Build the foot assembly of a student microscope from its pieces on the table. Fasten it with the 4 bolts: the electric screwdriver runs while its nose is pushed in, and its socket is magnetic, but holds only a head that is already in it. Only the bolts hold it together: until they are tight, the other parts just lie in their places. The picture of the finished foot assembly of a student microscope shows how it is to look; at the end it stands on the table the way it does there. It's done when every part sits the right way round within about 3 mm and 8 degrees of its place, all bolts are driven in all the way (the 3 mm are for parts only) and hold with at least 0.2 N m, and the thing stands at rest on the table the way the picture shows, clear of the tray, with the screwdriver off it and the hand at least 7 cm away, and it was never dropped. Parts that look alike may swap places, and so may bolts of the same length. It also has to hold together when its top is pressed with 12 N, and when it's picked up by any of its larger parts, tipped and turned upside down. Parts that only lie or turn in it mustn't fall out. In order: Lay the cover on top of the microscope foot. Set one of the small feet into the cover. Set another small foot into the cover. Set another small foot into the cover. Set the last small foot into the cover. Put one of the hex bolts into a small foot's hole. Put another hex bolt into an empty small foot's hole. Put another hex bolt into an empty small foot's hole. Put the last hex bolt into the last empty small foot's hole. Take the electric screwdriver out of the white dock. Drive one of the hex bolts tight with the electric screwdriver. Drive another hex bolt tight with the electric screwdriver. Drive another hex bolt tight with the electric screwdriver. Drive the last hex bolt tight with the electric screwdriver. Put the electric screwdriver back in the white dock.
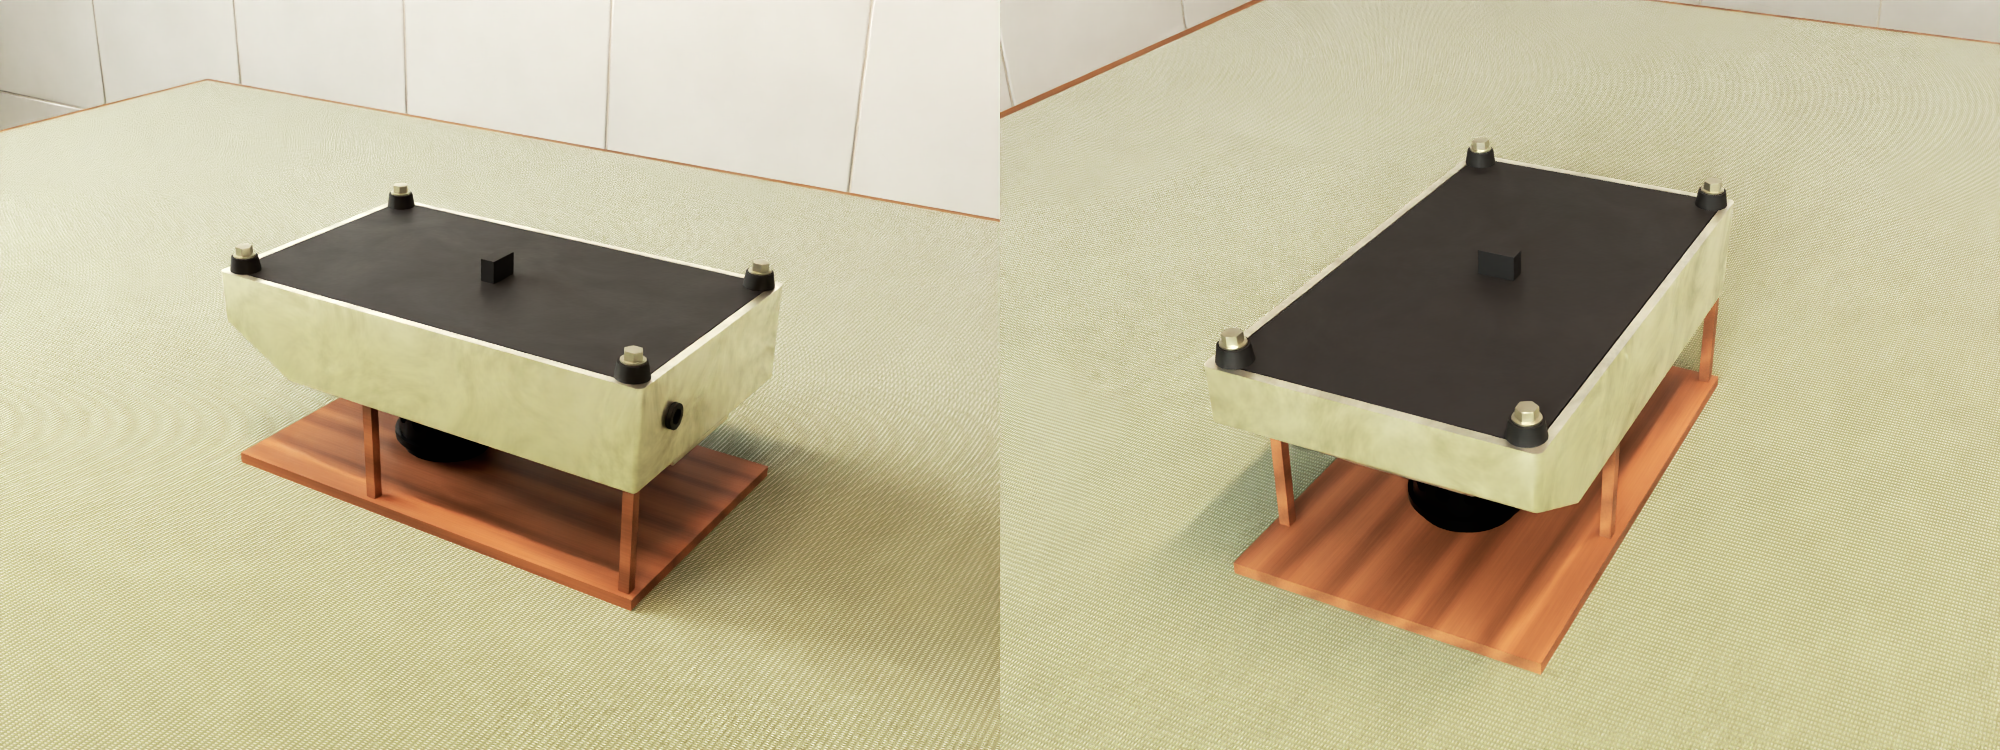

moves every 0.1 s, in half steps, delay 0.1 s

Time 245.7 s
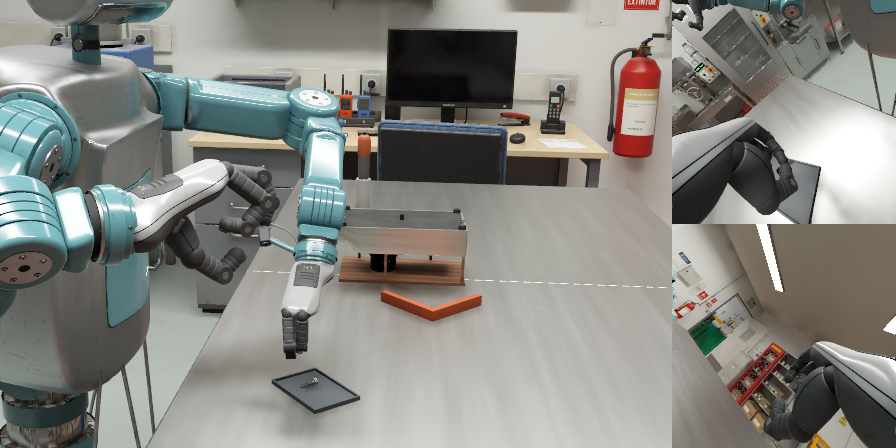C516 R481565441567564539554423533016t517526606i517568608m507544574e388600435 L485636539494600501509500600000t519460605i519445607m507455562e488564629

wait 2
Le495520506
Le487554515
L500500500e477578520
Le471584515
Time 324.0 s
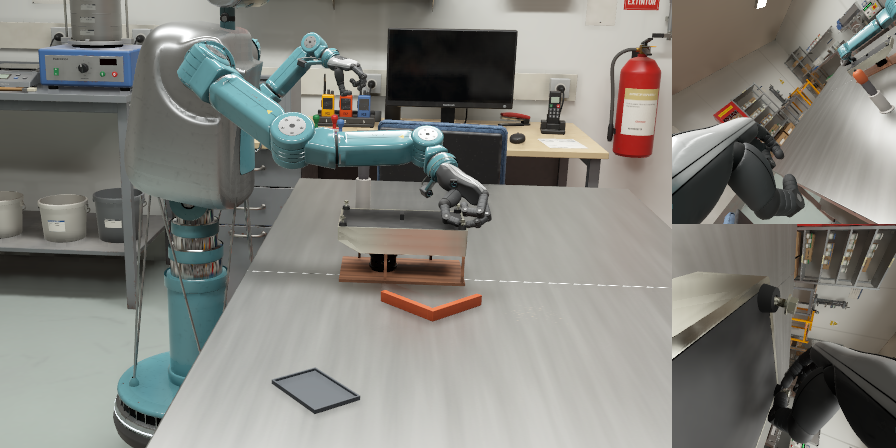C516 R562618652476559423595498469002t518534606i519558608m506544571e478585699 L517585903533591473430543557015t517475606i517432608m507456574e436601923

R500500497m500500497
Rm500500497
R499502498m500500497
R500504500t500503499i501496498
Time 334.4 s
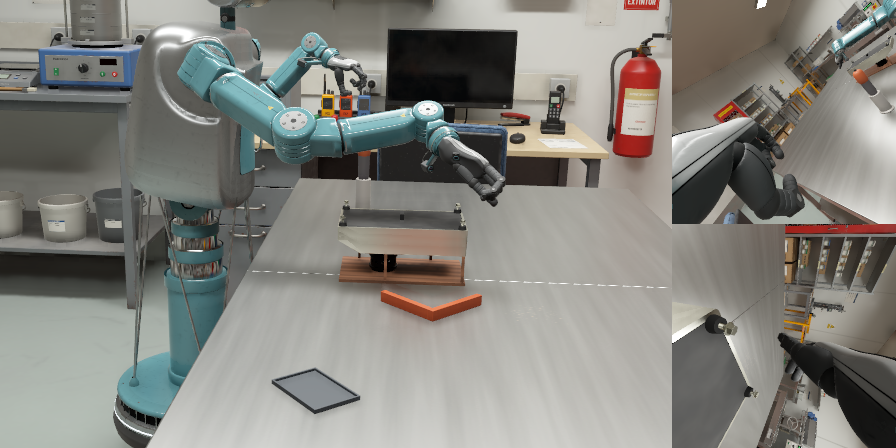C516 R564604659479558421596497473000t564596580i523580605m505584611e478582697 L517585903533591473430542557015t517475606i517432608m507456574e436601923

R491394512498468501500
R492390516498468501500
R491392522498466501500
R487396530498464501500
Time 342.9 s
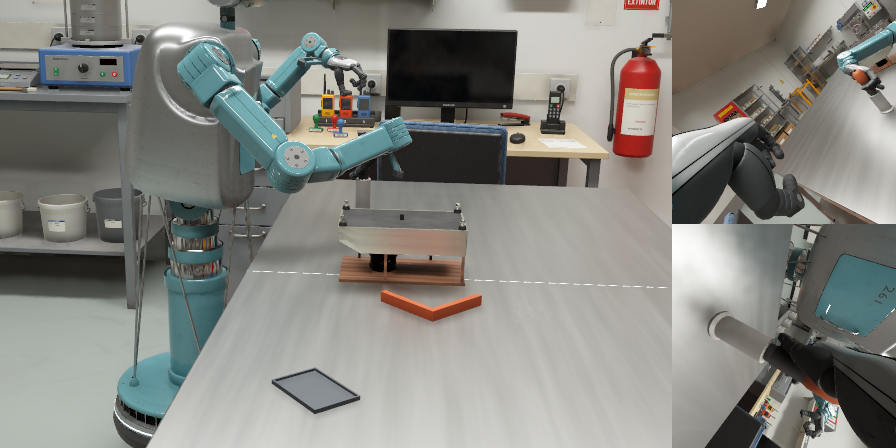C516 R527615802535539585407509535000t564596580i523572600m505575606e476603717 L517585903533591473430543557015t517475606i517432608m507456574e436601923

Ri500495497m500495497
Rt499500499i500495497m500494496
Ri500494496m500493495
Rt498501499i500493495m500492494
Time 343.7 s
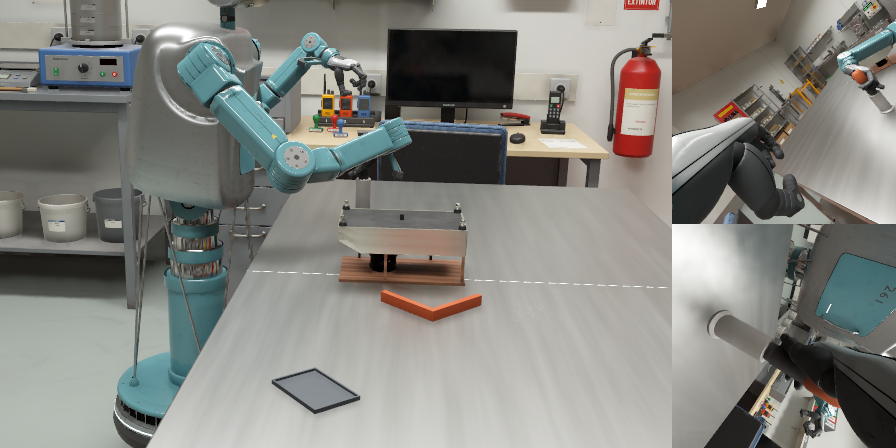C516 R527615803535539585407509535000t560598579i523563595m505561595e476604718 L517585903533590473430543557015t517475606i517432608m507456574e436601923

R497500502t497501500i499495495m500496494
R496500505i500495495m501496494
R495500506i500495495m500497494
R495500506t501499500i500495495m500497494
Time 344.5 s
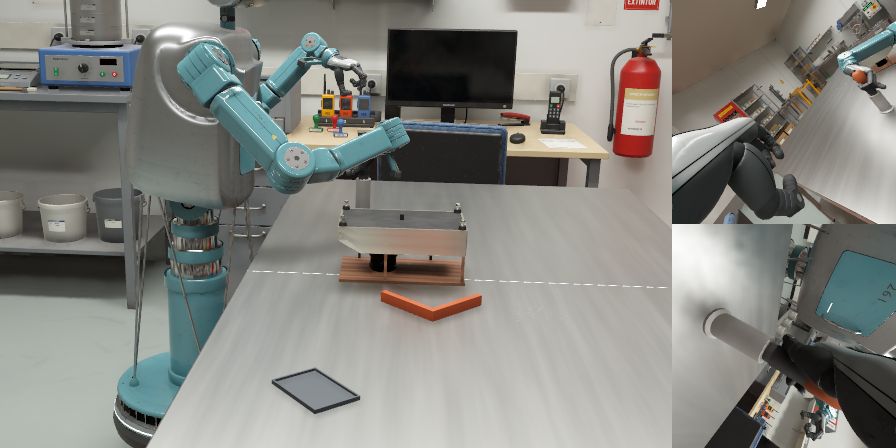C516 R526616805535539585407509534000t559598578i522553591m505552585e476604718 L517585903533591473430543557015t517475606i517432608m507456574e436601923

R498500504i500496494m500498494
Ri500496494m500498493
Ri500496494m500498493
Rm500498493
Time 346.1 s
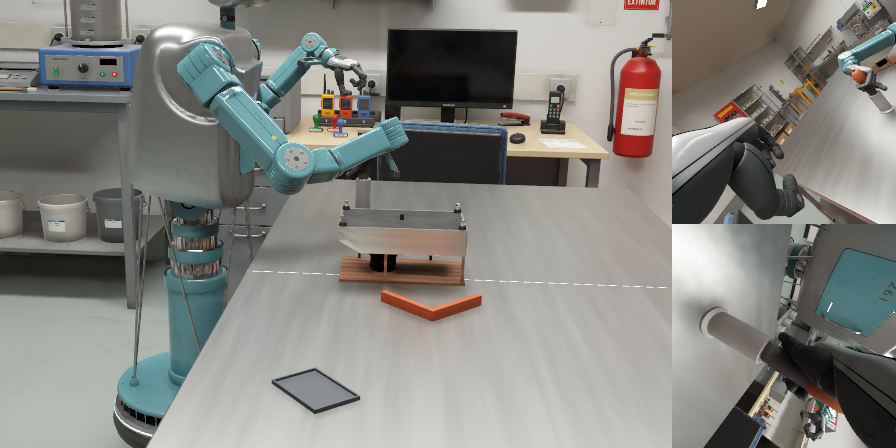C516 R526616806535539585407509535000t564597579i521542584m506541579e476605719 L517585903533591473430543557015t517475606i517432608m507456574e436601923

Ri500498493m500500491
Ri500498493
Ri500498493m499501491
Ri500498493m499501491
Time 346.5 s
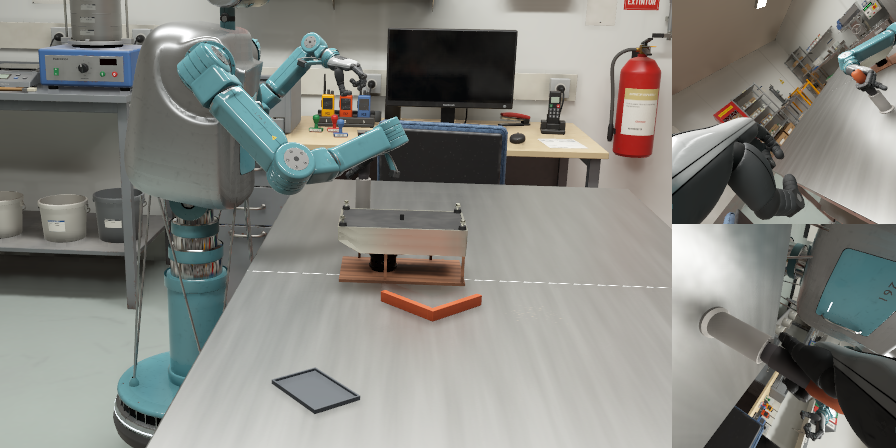C516 R526616806535539585407509535000t564597579i521540582m506539578e476605719 L517585903533591473430543557015t517475606i517432608m507456574e436601923

Ri500498493m499501491
Ri500498493
Ri500498493m500501490
Ri500498493
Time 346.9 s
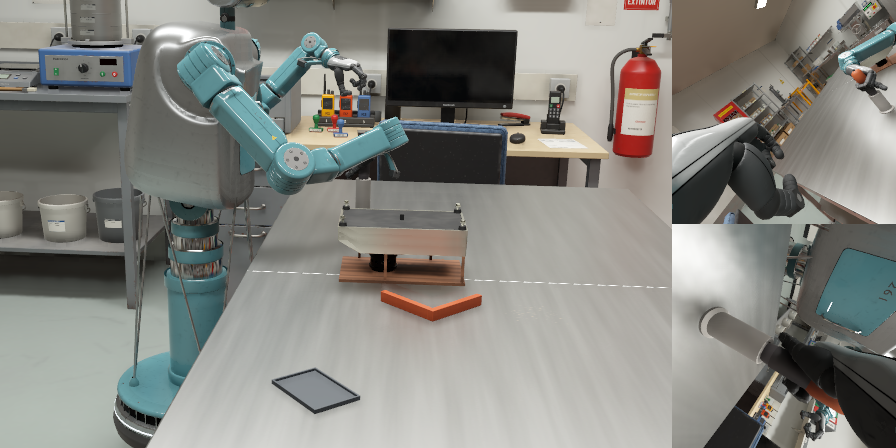C516 R526616806535539585407509535000t564597579i521539581m505538577e476605719 L517585903533591473430543557015t517475606i517432608m507456574e436601923

Ri500498493
Ri500498492m499502490
Rm499502490
hold
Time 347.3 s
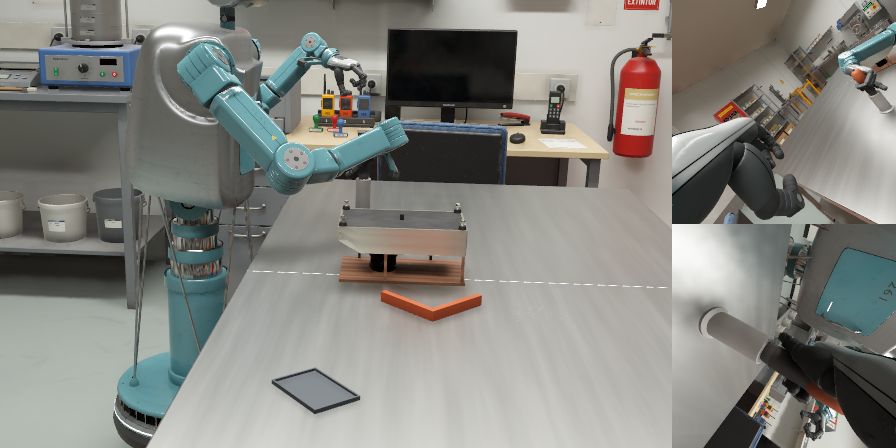C516 R526616806535539585407509535000t564597579i521537580m506537576e476605719 L517585903533591473430543557015t517475606i517432608m507456574e436601923

Ri500499492m499502490
Ri500499492
hold
Ri500499492m499502490
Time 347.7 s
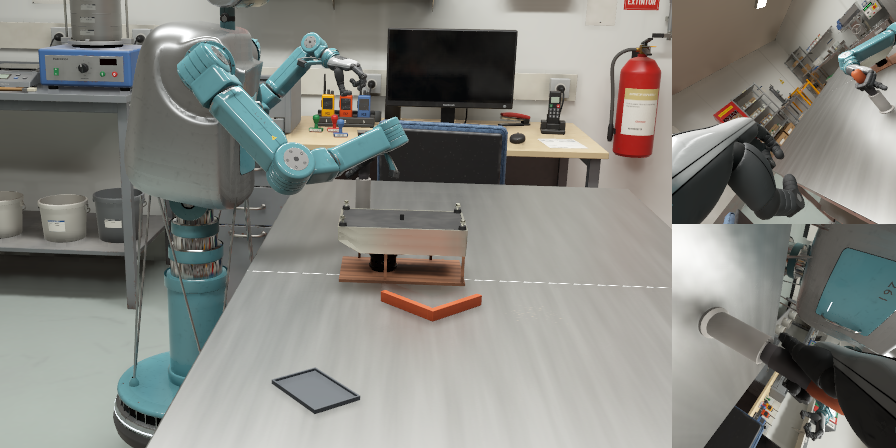C516 R526616806535539585407508535000t564597579i521536578m506536575e476605719 L517585903533591473430543557015t517475606i517432608m507456574e436601923

hold
Ri500499492
Rm499502490
Ri500499492
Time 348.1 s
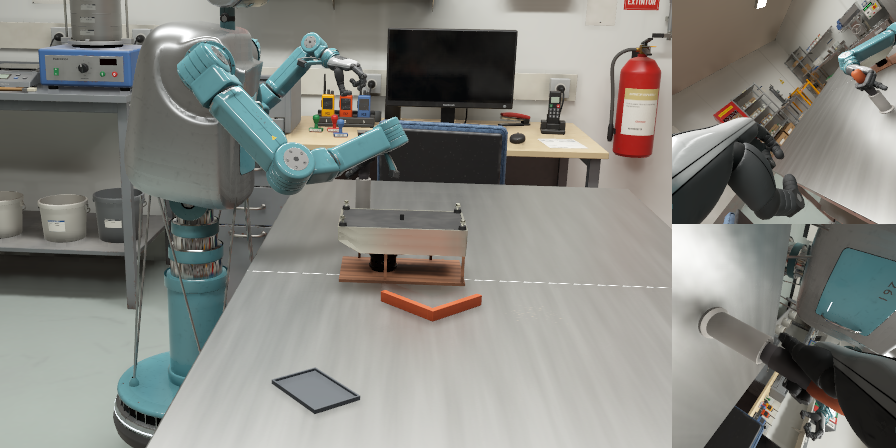C516 R526616806535539585407508535000t564597579i521535577m506535575e476605719 L517585903533591473430543557015t517475606i517432608m507456574e436601923

hold
Rm499502490
Ri500499492
hold
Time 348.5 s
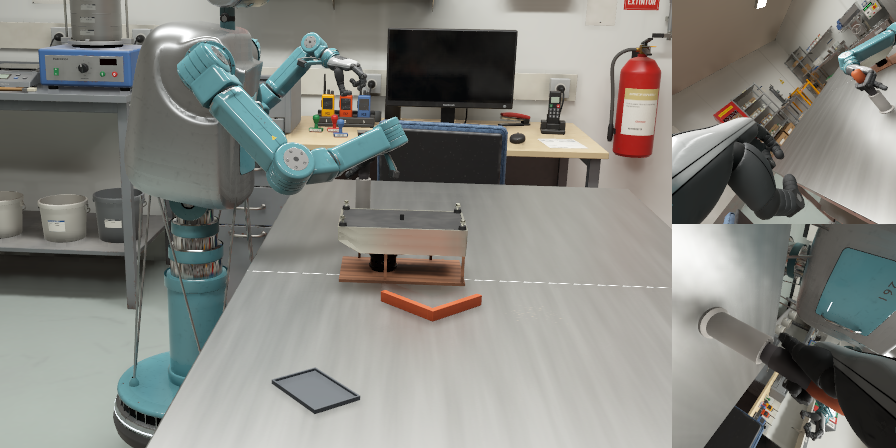C516 R526616806535539585407508535000t564597579i521535577m506535574e476605719 L517585903533591473430543557015t517475606i517432608m507456574e436601923

Rm499503490
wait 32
R502496499
R500480503e508488494
R496458505
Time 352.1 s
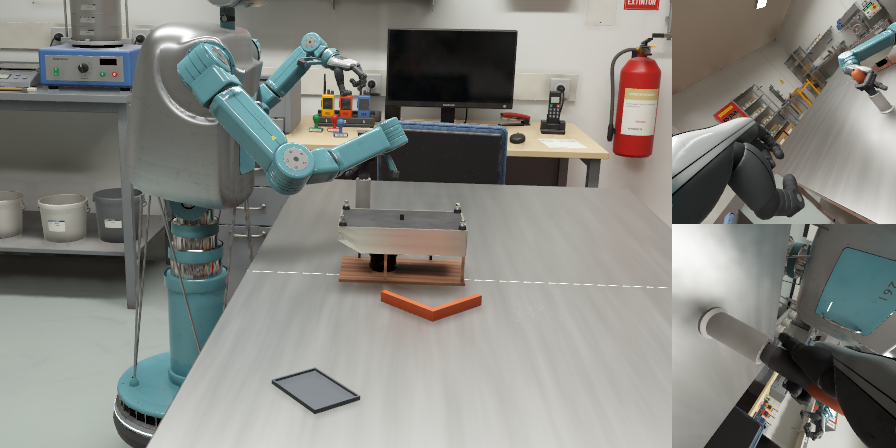C516 R525615806535539585407508535000t564597580i521534576m506534574e476605719 L517585903533591473430543557015t517475606i517432608m507456574e436601923

R495438506i500499492m499503490
R496426505
R498414504
R498410501m499503489
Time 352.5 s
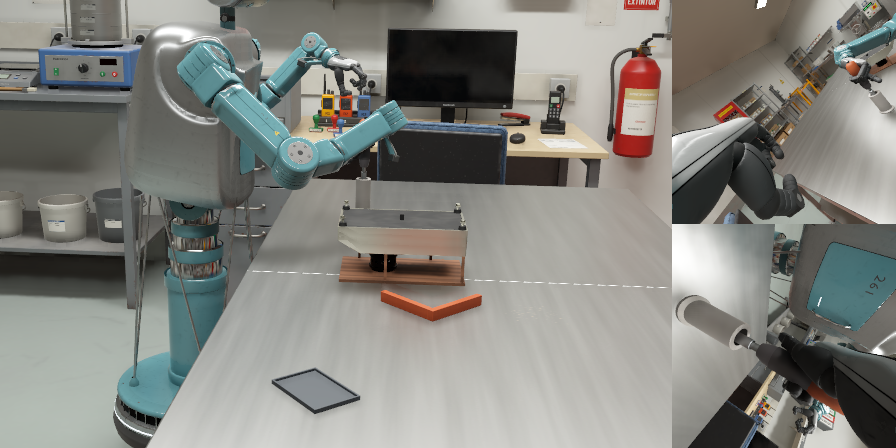C516 R525604807535539585407509535000t564596580i521533575m506534574e479601718 L517585903533591473430543557015t517475606i517432608m507456574e436601923

R498422501
R501442502
R501468502i501499492
R500488500
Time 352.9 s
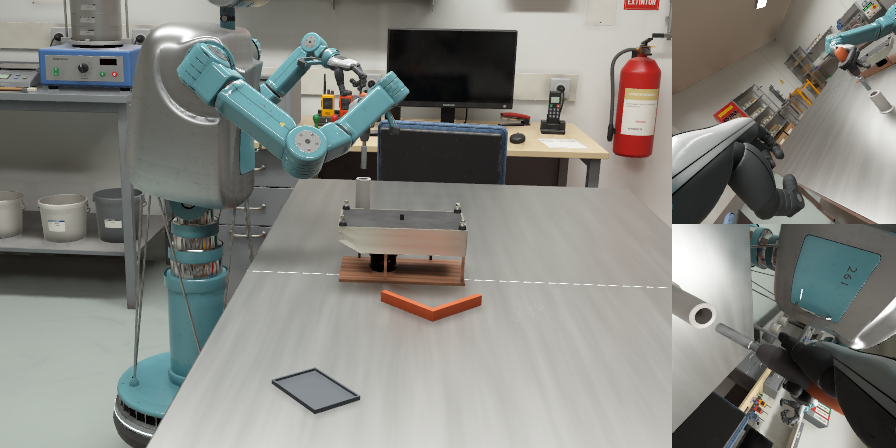C516 R525589807535539585407509535000t564596580i521533575m506534573e484595718 L517585903533591473430543557015t517475606i517432608m507456574e436601923

hold
hold
hold
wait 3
R500498500497500500500
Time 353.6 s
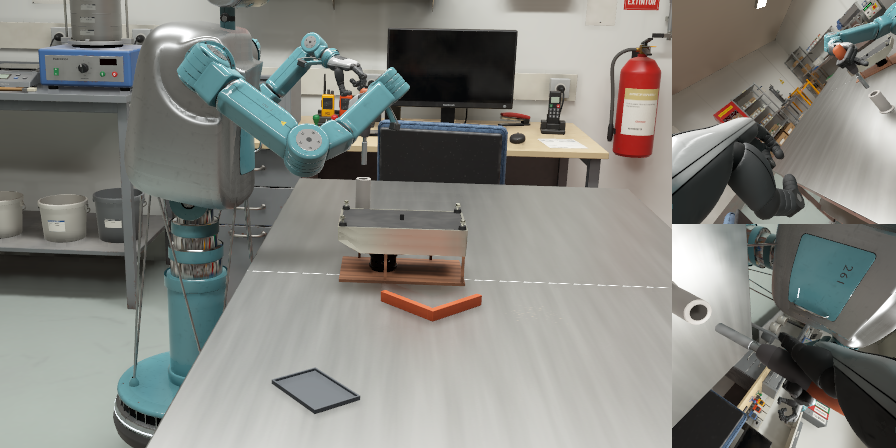C516 R525587807535539585407509535000t564596580i522533575m506533573e484594718 L517585903533591473430543557015t517475606i517432608m507456574e436601923

hold
hold
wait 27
R500488500498504501500
R497462500498510501500e505484486
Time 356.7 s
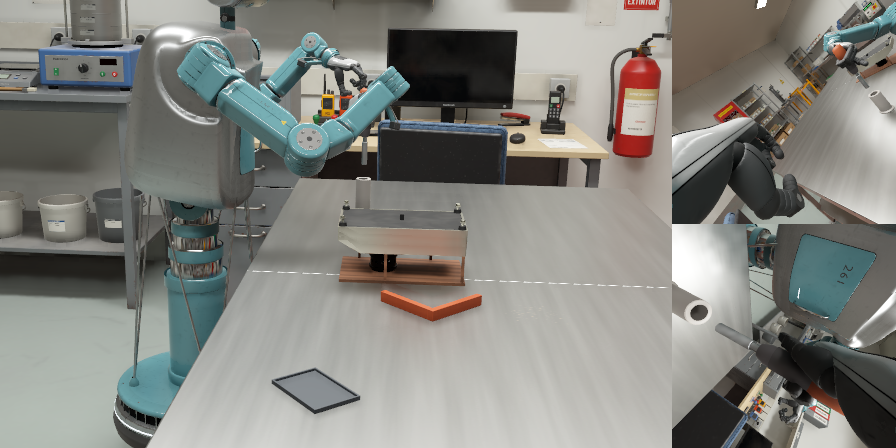C516 R525587807535539585407509535000t564596580i522533575m506533573e485594718 L517585903533591473430543557015t517475606i517432608m507456574e436601923

R496434495500518500500
R495414486500524500500
R495404476498528501500
R494404459498532501500
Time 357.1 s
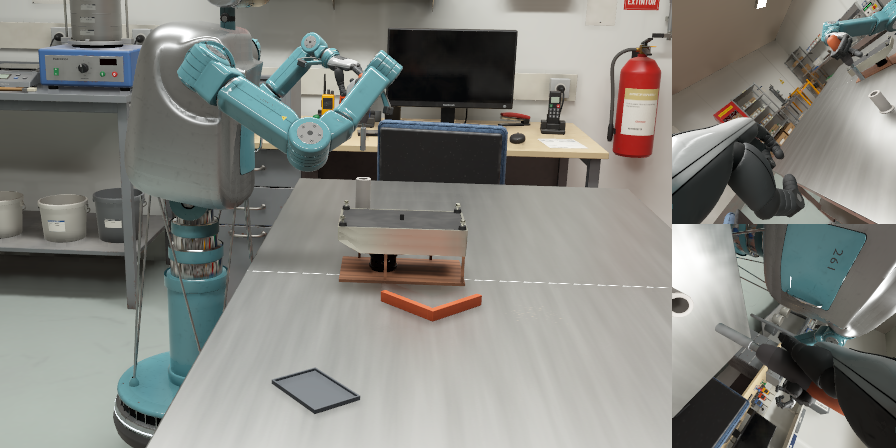C516 R525575806545539580411509545000t564596580i522533575m506533573e486589715 L517585903533591473430543557015t517475606i517432608m507456574e436601923

R492412443498534501500i500500492e492452443
R491424429500534500500
R490440417500532500500
R491458409498530501500
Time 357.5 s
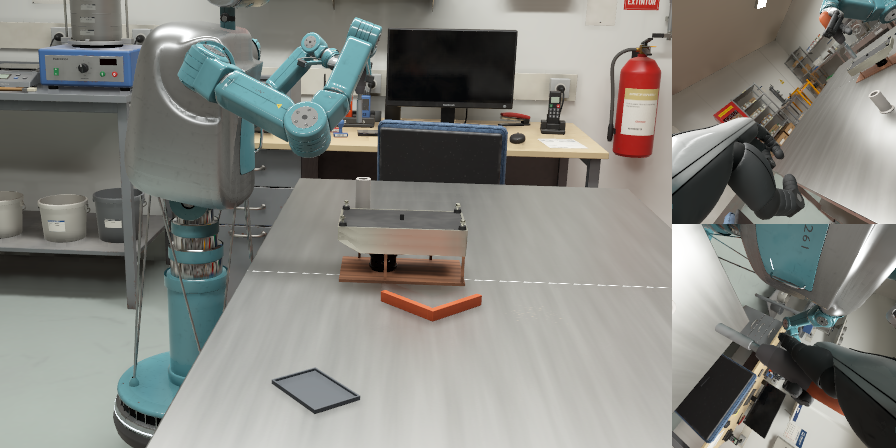C516 R524557794563540567425509565000t564596580i521533575m506533573e485580704 L517585903533590473430543557015t517475606i517432608m507456574e436601923

R492472400498530501500
R491484396498528501500
R491494393498524501500
R494498394498524501500e417490435
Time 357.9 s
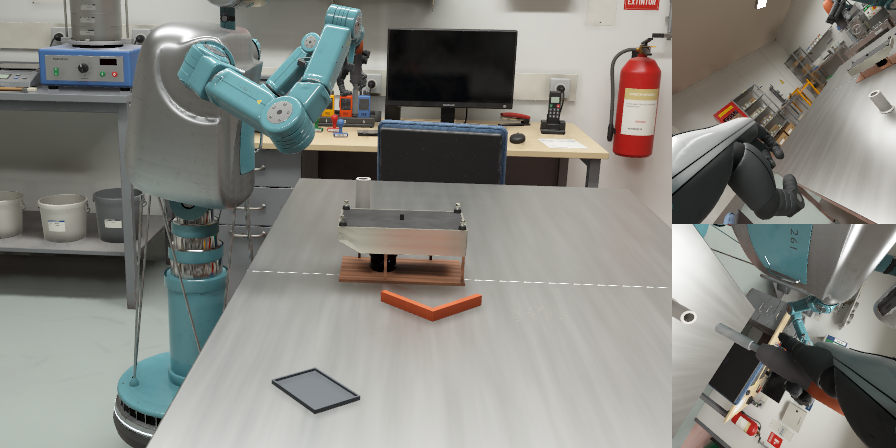C516 R522551774575540552440509580000t564596580i521533575m506533573e474576690 L517585903533590473430543557015t517475606i517432608m507456574e436601923

R494500394498524501500
R493500392498524501500
R491502393500524503500
R494502396500524503500m499503489
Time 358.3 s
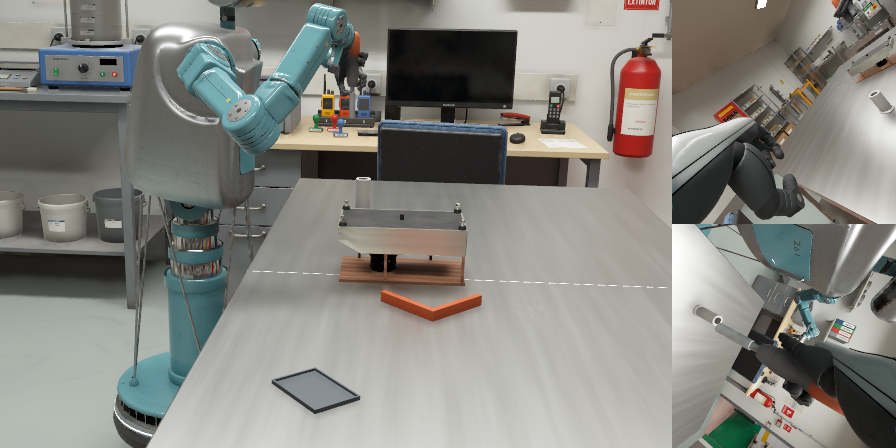C516 R521550751583541538455510589000t564596580i521533574m506533573e456574677 L517585903533590473430543557015t517475606i517432608m507456574e436601923

R495502398498524501500
R495500395498524501500
R495500395498524501500
R497502397500524503500i500500492
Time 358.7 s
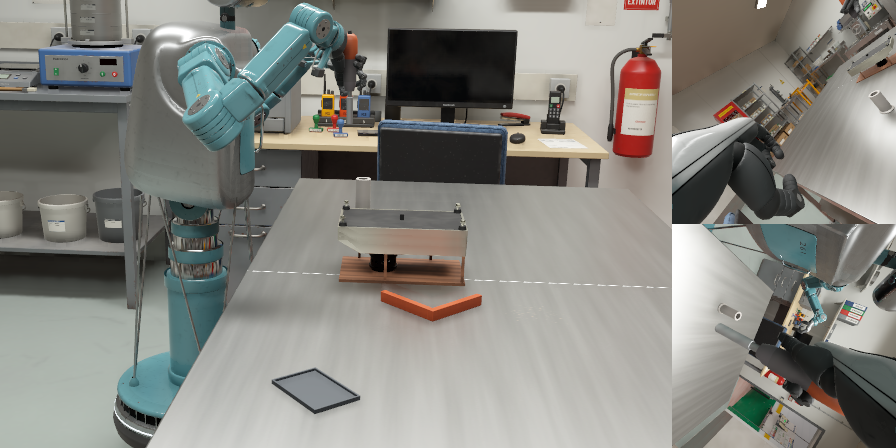C516 R520551729588541523470510595000t564596580i521532574m506533572e438571671 L517585903533590473430543557015t517475606i517432608m507456574e436601923

R497504397500526503500
R494508396498528501500
R493514395498530501500
R495526398500534503500
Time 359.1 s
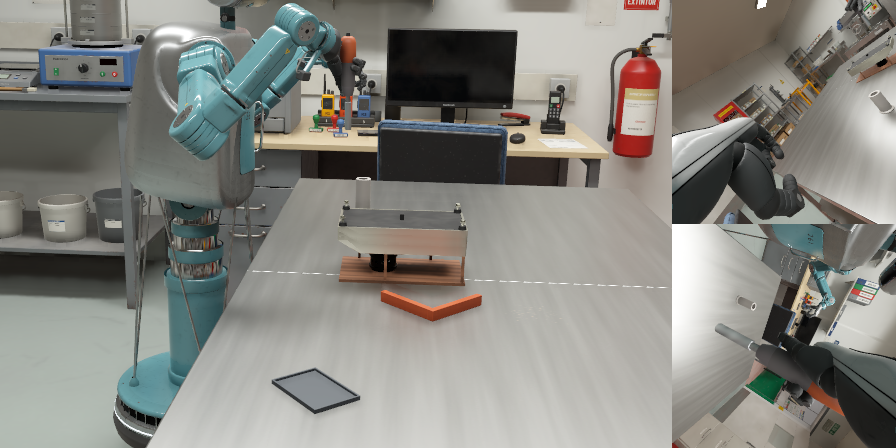C516 R519551707591541508487510599000t564596580i521532574m506533572e433577672 L517585903533590473430543557015t517475606i517432608m507456574e436601923

R498540408500536503500
R498560431500540503500i500500492
R499580456500540503500
R497596480500538503500
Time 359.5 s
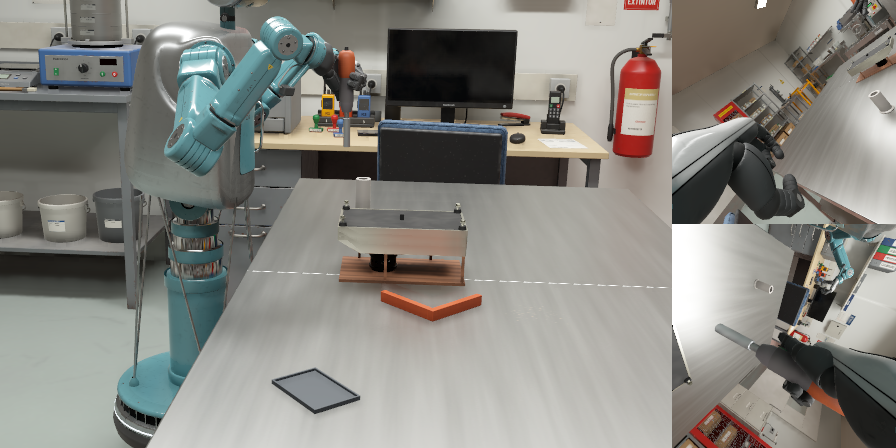C516 R518559688590541485512510599000t564596580i521532574m506533572e429587676 L517585903533590473430543557015t517475606i517432608m507456574e436601923

R496596495500530503500
R500580503500520503500
R500556503501512502500
R501528502
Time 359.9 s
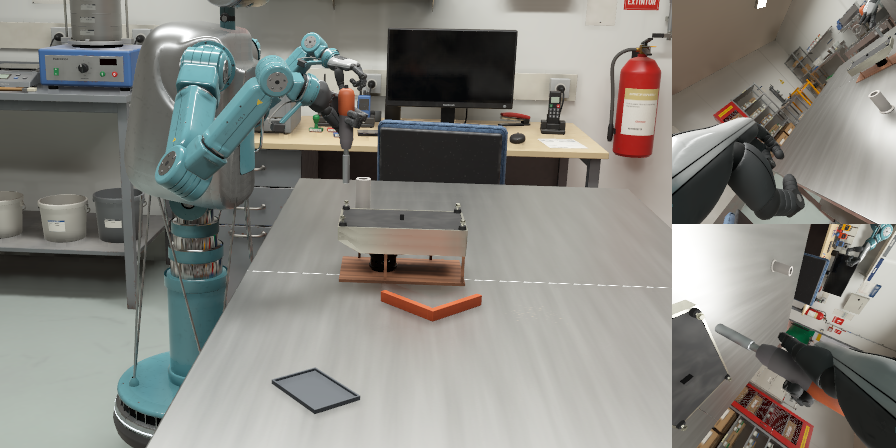C516 R518578684584542466532510594000t564596580i521532574m506533572e422602686 L517585903533591473430543557015t517475606i517432608m507456574e436601923

hold
Rm499504489
hold
R498500501
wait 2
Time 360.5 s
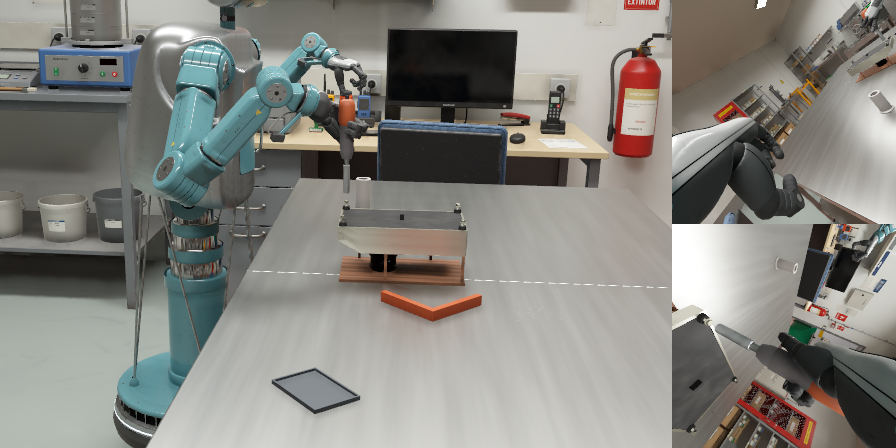C516 R518581685583542465535510593000t564596580i521532574m506532572e421604688 L517585903533591473430542557015t517475606i517432608m507456574e436600923

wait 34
R500504500500500503500
R500508500498500504500
R499514498
R499516498
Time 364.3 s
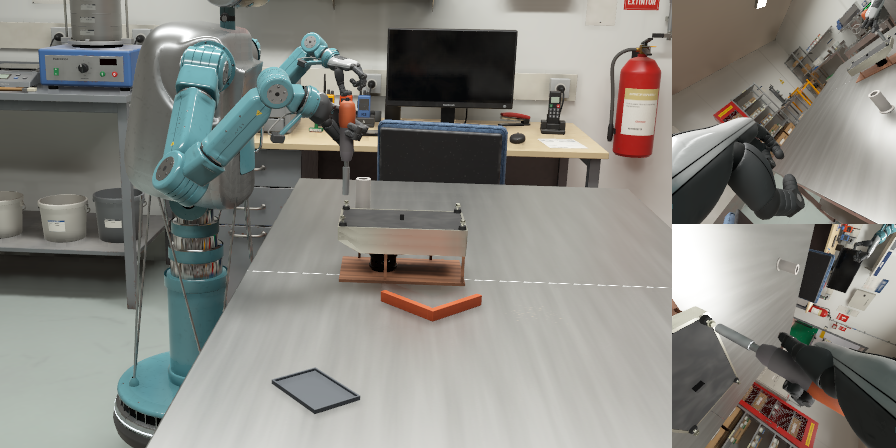C516 R518583685583543464534511593000t564596580i521532574m506532572e421604688 L517585903533591473430542557015t517475606i517432608m507456574e436601923

R500516500501500502500
R498514501
R498514501
R500514500
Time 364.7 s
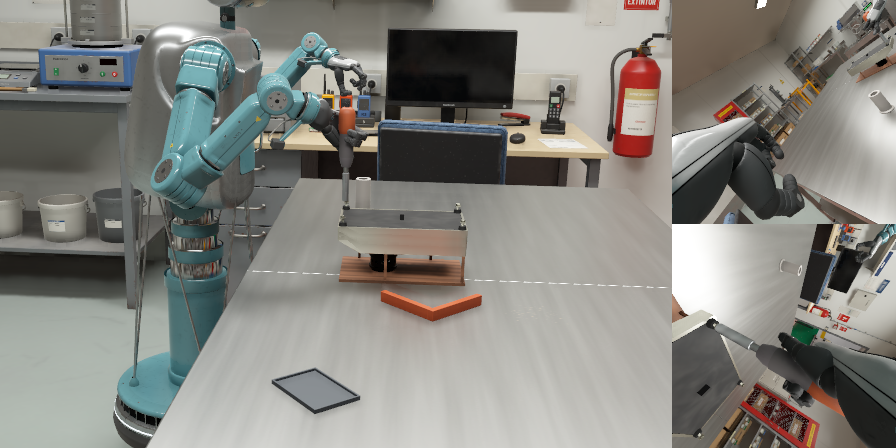C516 R518586685583543464534511593000t564597580i521532574m506532572e420606689 L517585903533591473430543557015t517475606i517432608m507456574e436601923

hold
R500508500
hold
hold
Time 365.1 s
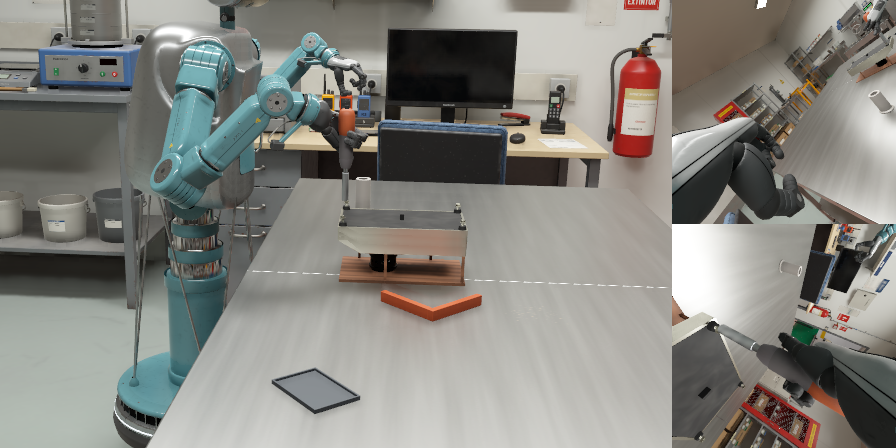C516 R517587685583544465534510593000t564597579i521532573m506532571e419606690 L517585903533590473430543557015t517475606i517432608m507456574e436601923

hold
hold
R500508497
hold
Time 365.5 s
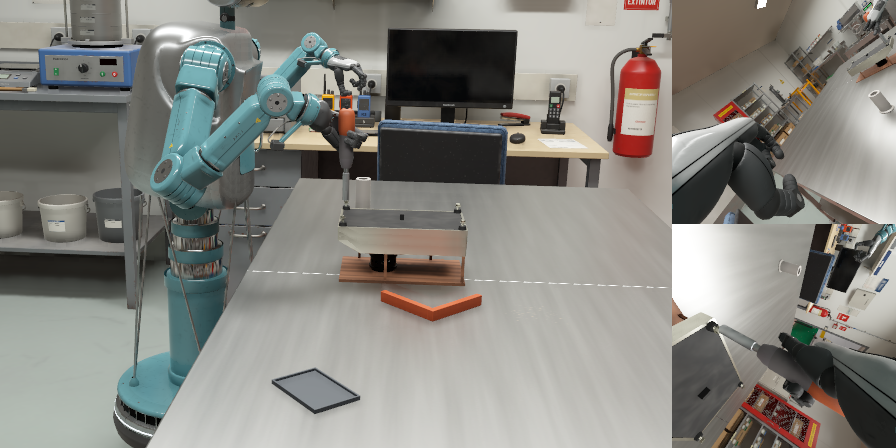C516 R518587685583544465534510593000t564597579i521532573m506532571e419606690 L517585903533590473430543557015t517475606i517432608m507456574e436601923

hold
hold
hold
hold
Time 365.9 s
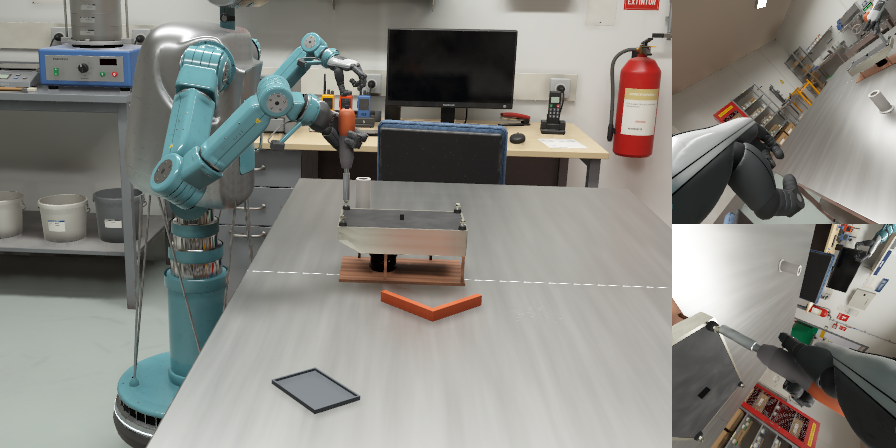C516 R518587685583544465535510593000t564597579i521532573m506532571e419606690 L517585903533590473430543557015t517475606i517432608m507456574e436601923

hold
hold
hold
R499508498
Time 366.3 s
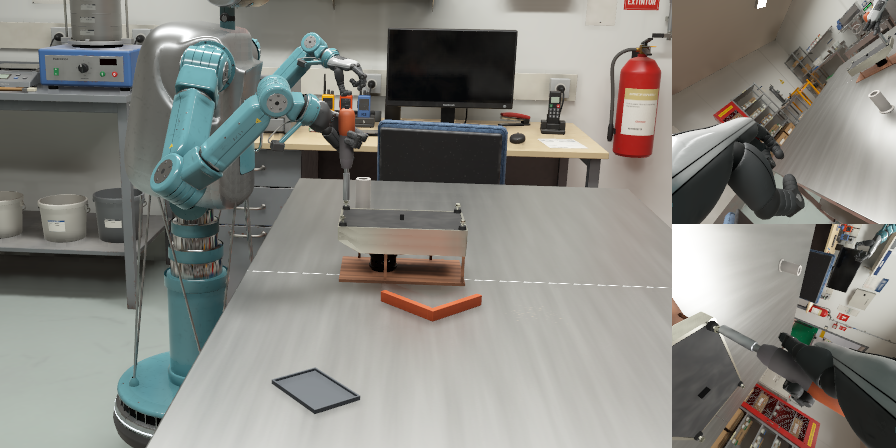C516 R518587685583544465535510593000t564597579i521532573m506532571e419606690 L517585903533590473430543557015t517475606i517432608m507456574e436601923

hold
hold
hold
hold
